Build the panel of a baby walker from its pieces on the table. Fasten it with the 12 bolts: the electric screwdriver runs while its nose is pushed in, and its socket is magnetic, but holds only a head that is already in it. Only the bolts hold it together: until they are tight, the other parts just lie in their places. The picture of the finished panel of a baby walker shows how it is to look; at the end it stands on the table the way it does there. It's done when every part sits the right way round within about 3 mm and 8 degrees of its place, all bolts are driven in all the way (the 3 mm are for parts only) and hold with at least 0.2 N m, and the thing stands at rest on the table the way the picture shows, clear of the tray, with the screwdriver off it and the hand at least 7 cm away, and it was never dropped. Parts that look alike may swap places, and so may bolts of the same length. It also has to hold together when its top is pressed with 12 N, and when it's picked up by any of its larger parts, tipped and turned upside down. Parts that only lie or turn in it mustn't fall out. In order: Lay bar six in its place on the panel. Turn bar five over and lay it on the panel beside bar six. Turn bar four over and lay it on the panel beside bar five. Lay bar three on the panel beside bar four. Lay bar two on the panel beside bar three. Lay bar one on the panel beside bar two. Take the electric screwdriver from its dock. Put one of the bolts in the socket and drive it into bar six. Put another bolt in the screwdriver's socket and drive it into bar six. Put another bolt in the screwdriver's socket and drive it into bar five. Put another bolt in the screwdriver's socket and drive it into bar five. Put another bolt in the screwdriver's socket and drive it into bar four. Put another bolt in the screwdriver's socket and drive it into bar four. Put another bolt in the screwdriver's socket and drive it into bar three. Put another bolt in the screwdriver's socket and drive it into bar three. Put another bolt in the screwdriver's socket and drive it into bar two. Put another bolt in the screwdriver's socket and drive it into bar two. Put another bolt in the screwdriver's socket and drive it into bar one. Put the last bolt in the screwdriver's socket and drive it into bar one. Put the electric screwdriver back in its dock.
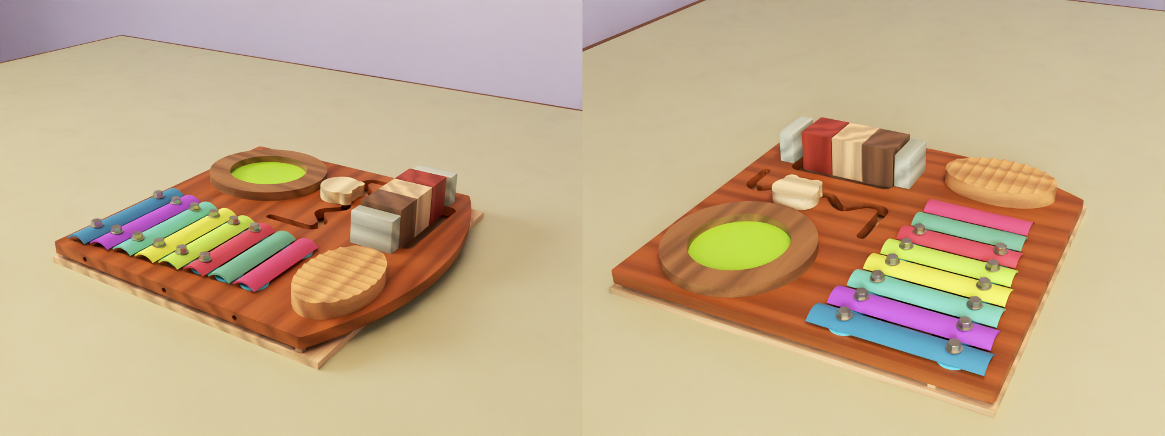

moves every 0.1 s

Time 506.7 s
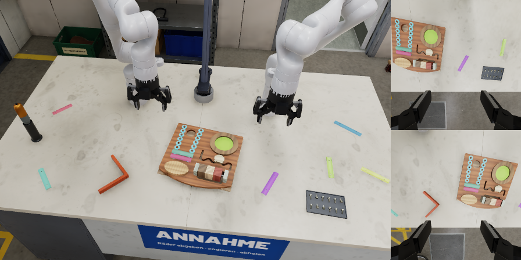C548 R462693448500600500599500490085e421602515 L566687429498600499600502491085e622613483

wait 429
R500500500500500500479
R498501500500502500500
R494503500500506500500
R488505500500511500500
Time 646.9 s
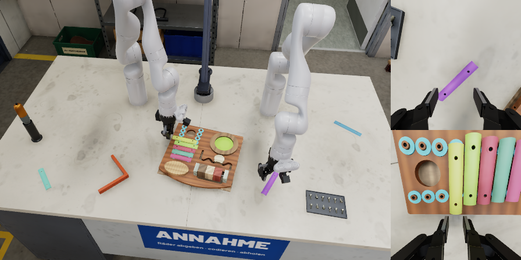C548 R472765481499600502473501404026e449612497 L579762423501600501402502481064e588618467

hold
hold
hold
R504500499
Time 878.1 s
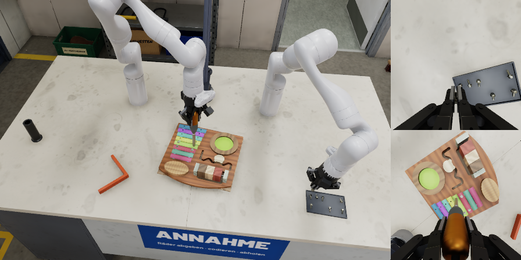C548 R499727467501600499428500431034e432613491 L615756413486598515586519453004e590631452

R500504500 L480499526498514512500
L480499526497514512500
L481499527497513512500
L480498527498513512500
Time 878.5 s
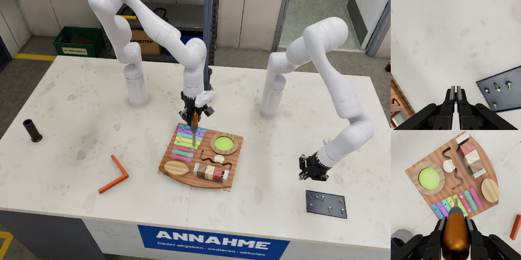C548 R499727467501600499428500431034e432613491 L607756425472595515570530436004e597625459

R499504500 L480498527498513512500
L481498526498513512500
L481498526498513512500
L480498526498514512500
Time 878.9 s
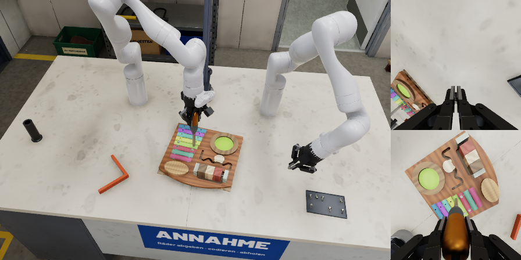C548 R499727467501600499428500431034e432613491 L598755436460590519550539422004e603622463

L480498526498514512500
L480498526498514512500
L480499527498513512500
L481499527498513512500
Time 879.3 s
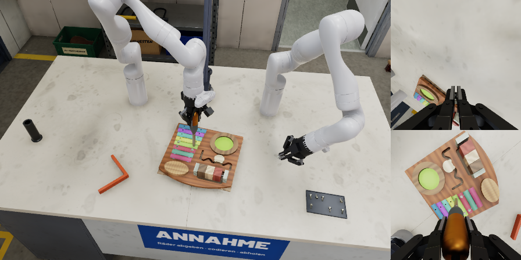C548 R499727467501600499428500431034e432613491 L591755445451584524529542414004e609622464

L481499526498513512500
L481499526498513512500
R499501501 L481500527498513512500
R499495501 L481500527497514512500e515507497
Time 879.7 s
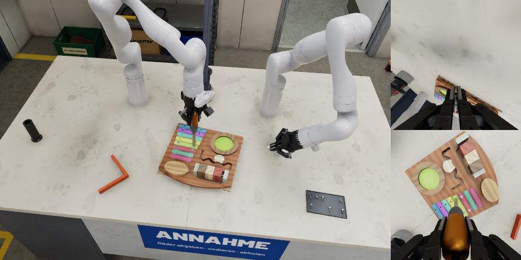C548 R499727467501600499428500431034e432613491 L582755458441574533501541409004e614624464

R499487500 L481499526497514512500
R500475500 L481498526498513512500
R503463502 L481498527498513511500
R508460508 L481499527498514511500
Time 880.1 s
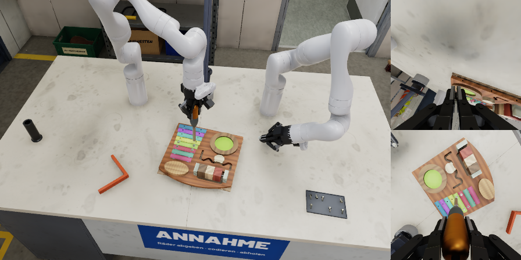C548 R500716468502600499428501431034e430611495 L574754469437565542476535410004e619627462

R516464516 L481499527498514512500
R527474525e514497507 L481499527498513512500
R535484532 L481498526498513512500
R537491535 L481498526497514512500
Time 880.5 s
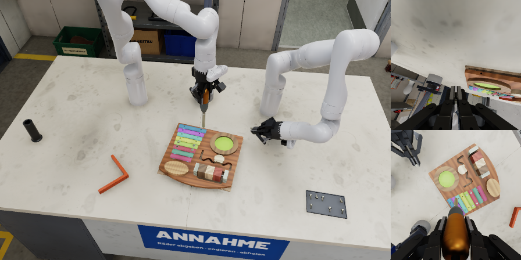C548 R512706479501600499428500431034e436609499 L565754480436556553453526416004e621632458

R537494535 L481497526497514511500
R536495535 L481498526498513511500
R537494535 L481498527498513512500
R538494535 L481499527498513512500
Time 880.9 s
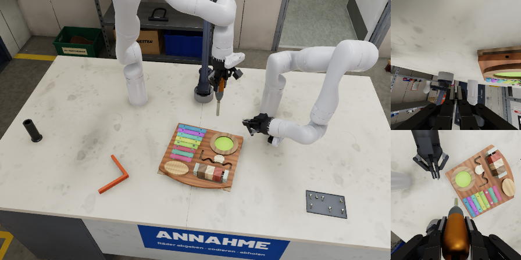C548 R527704494501600499428500431034e448610500 L557754491439547564433513427004e621638452

R537495534 L481499527497513511500
R536495533e532509501 L479499528498511509500
R531494529 L480499526498508507500
R522496520 L485499520499504504500
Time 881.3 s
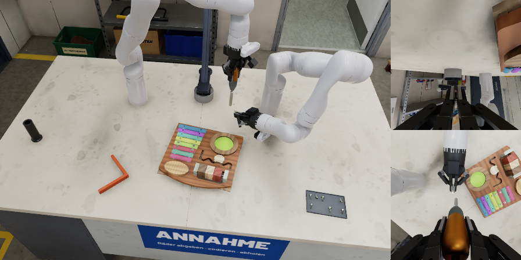C548 R541702507501600499428500431034e461613501 L549753502444542571422502437004e618644446

R512498511 L492499511
R505499504 L496500505500500500500
L499500501
hold
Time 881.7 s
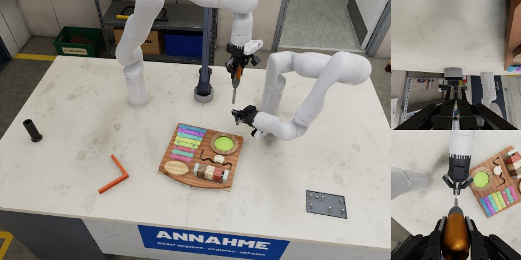C548 R543702509501600499428500431034e464614502 L547753504444542572422502438004e617645445

hold
hold
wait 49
R501502499
R502507497
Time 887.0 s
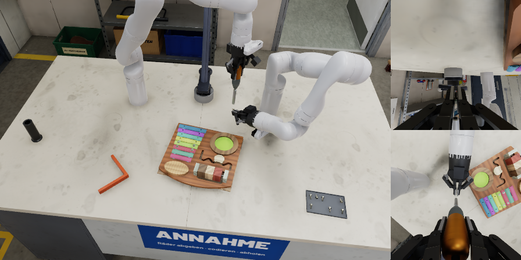C548 R543702509502600499428501431034e464614502 L547753504444542571422502438004e617645446

R502512497
R502512498
R501509499
R500506499
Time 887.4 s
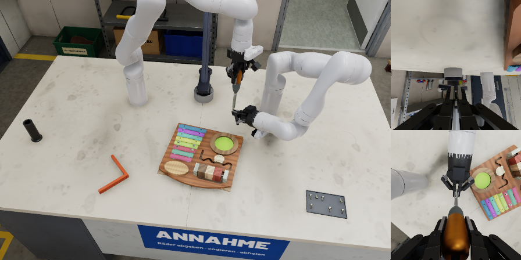C548 R544708508501600499428500431034e466615501 L547753504444542571422502438004e617645446

R500504499
R500503499
R500504500
R500504501
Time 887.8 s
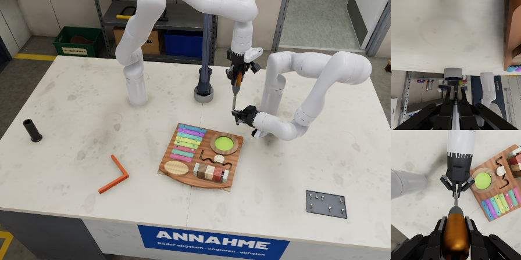C548 R544709507502600499428500431034e466616500 L547754504444542571422502437004e617645446

R500504501 L500499500
R500504501
R500505500
R500506500
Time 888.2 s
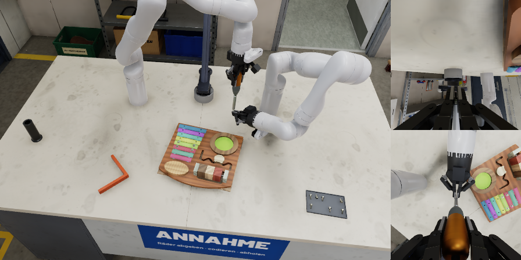C548 R544710507501600499428500431034e466616500 L547754504444542571422502438004e617644446

hold
hold
R499504500
hold
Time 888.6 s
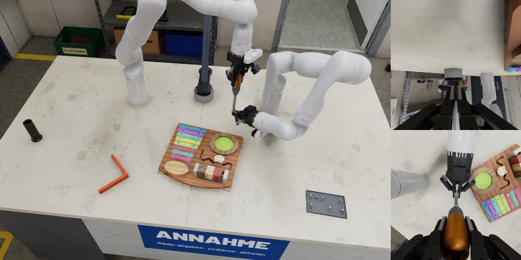C548 R544711507501600499428500431034e466616500 L547754504444542571422502438004e617644446

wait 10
R500501500
R499500500 L500499500501500500514
hold
hold
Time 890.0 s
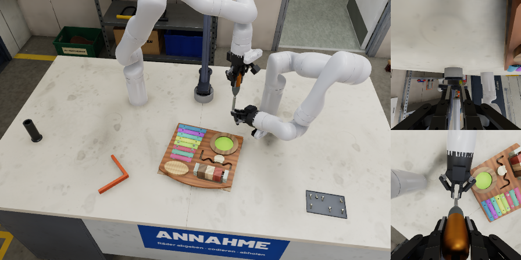C548 R544711507501600499428500431034e466616500 L547753504444541572422502438021e617645446

R501498500
R501496500 L501500498
R500492500 L504498495
R496489497 L509495489499500500489
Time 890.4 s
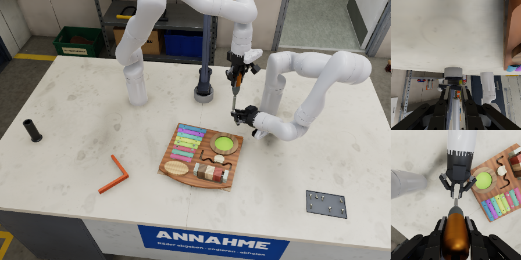C548 R544710507501600499428500431034e466616500 L548753503444541572422502438020e617644446

R484492488 L516493480497501500500e507486512
R473499478 L522493472495503499500
R465503473 L527497465491506498500
R462503473e466492494 L530501460487508497500
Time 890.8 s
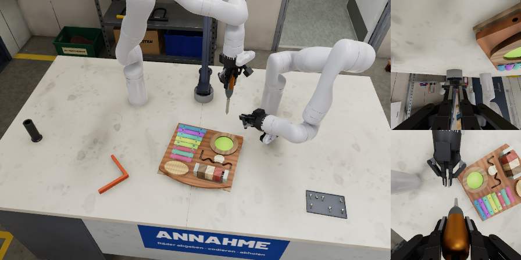C548 R534709500502600499428501431034e456612500 L557750492447548570420498441008e618636452

R461504471 L532504458485509496500
R461504470 L533504459484509495500
R462504470 L533504459484510495500
R462504470 L534505458484510496500
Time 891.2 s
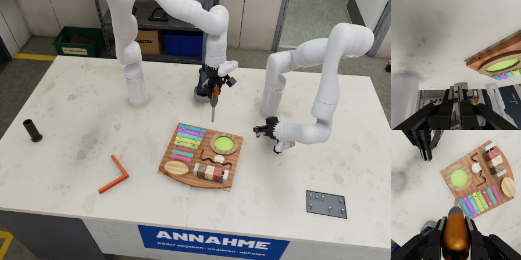C548 R518711487502600499428501431034e442610499 L570751475459566563413492452008e616628460

R461504470 L533505458484510496500
R463505472 L533505457484509496500
R470512478 L532504457484509495500
R479518484 L534503458484509495500
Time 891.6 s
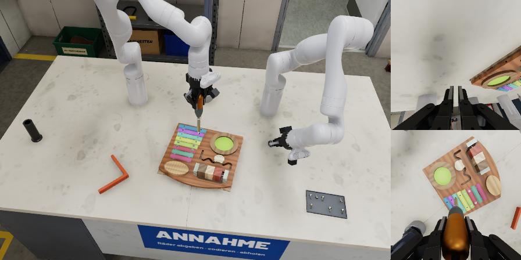C548 R503714476502600499428501431034e432608499 L584753457471581551406488467008e616624463

R490518492 L533503458484509496500
R497514497 L534504457484509496500
L533503457484509496500e507496508
R500501501 L532503457483509495500
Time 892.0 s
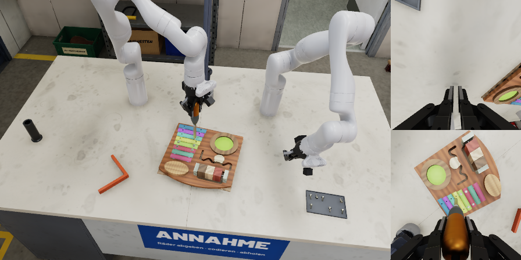C548 R500721474501600499428501431034e431610497 L599754439482592534402487483008e618623466

L532504458483509495500
R500499500 L531503457483509496500
L533503458484508496500
Re498502496 L533503458484508496500
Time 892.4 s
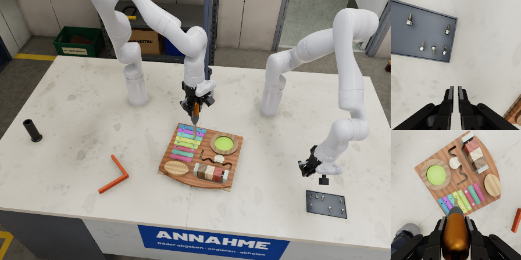C548 R500721474501600499428500431034e431609497 L612755421491599513400491498008e621622469

L533503458484509496500
L532503459484509496500
L528502461485508496500
L524502467486507497500
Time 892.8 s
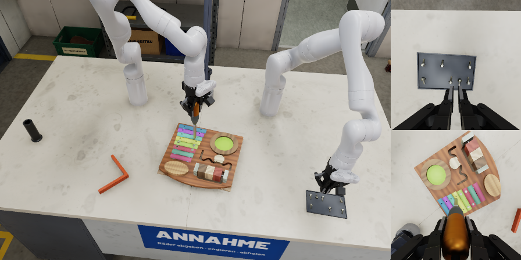C548 R500721474501600499428500431034e431610496 L626756404497600492401498512008e626624469

L518502477490505498500
L511502486494503498500
L503501493
hold
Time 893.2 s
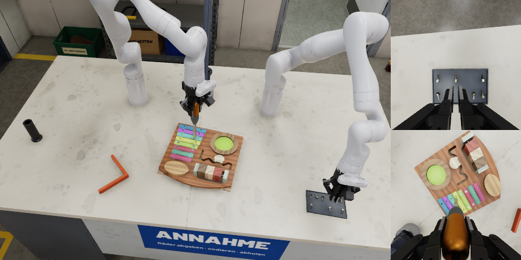C548 R500721474501600499428500431034e431610496 L631756397499598482402502517008e630625470

hold
hold
hold
hold
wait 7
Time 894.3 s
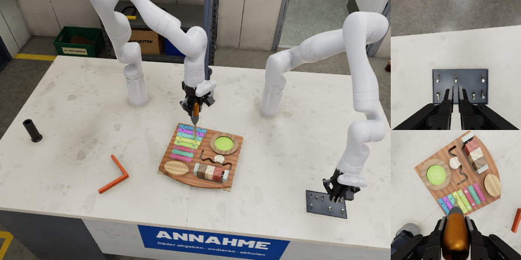C548 R500721474501600499428500431034e431610496 L631756397499598482401502517008e629625470

hold
hold
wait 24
R501500499 L500503498
R503502497 L499507495
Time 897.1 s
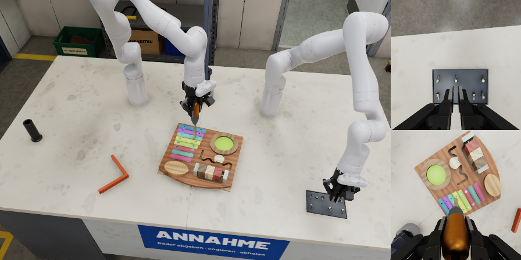C548 R500721474501600499428500431034e431610496 L631757397499598482401502517008e629625469

R504503497 L498512491
R503503498 L497516487
R501503499 L498519488
R500502499 L499518492
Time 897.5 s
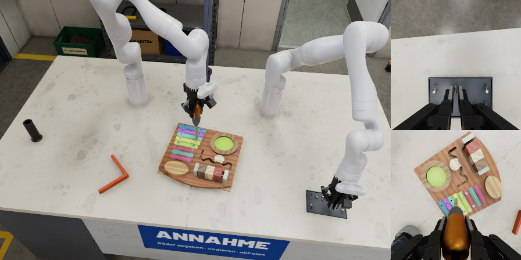C548 R502722473501600499428500431034e432611494 L630763393499598483401502517008e630630463

L500512495499500500500
R500500500 L499509498
L500507500
R500500500 L500506500
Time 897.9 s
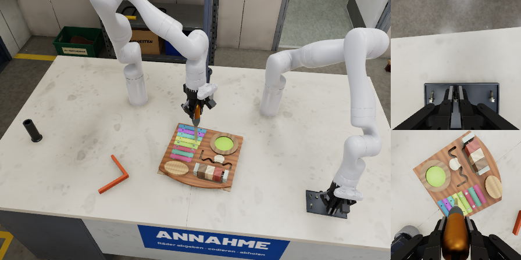C548 R502723473501600499428500431034e432611494 L630768391499598482401502517008e630633461

hold
L500502501
L500502501500500500492
hold
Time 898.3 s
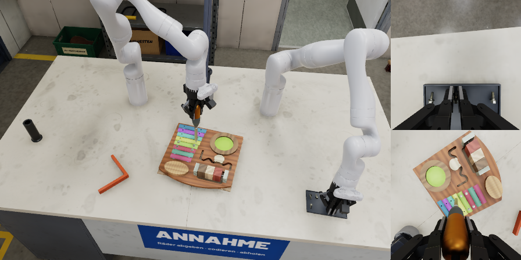C548 R502723472501600499428500431034e432611494 L630768391499598481401502517008e630633461

hold
hold
hold
L500498500
L500493500
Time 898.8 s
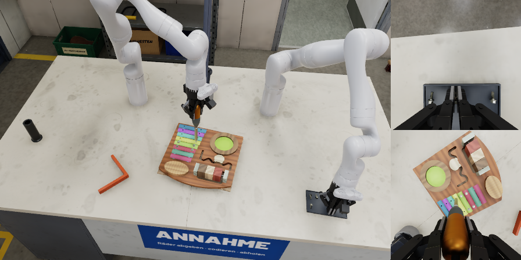C548 R502723472501600499428500431034e432611494 L630768391499598482401502517004e630633461

R499499500 L500483500
L501474500
R499499500 L501474500
L500481500
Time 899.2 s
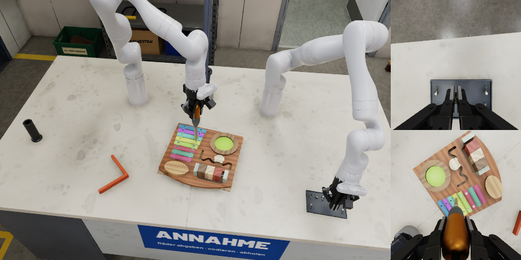C548 R501723472502600499428500431034e432611494 L630759391499598481401502517004e629628465

R500500500 L499489500
R500502500
R500503500
R499505500
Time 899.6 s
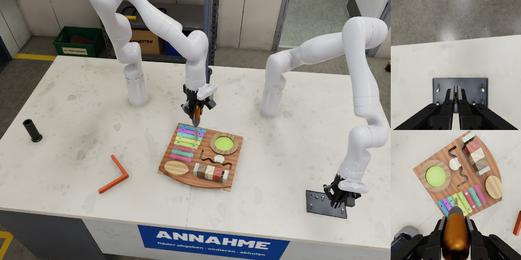C548 R501724472501600499428500431034e432611494 L630756391499598482401502517004e629627466

R500503500
R500502500 L500500500
hold
R500500501
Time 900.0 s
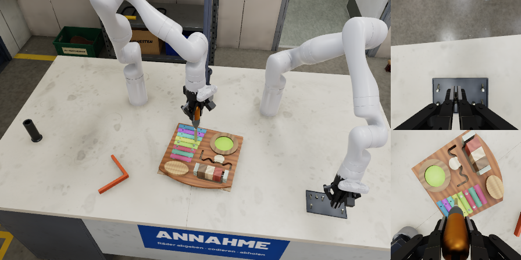C548 R501725472501600499428501431034e432612493 L630756391499598482401502517004e629627466

hold
R500500500
hold
hold
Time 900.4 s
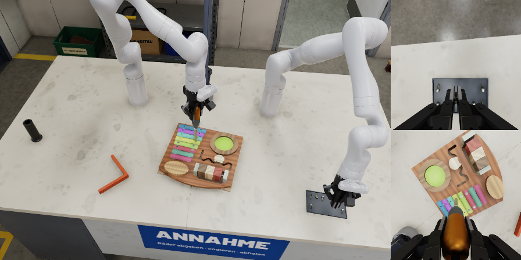C548 R501725473501600499428501431034e432612493 L630756391499598482401502517004e629627466

hold
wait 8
R500503500
R500505500
hold
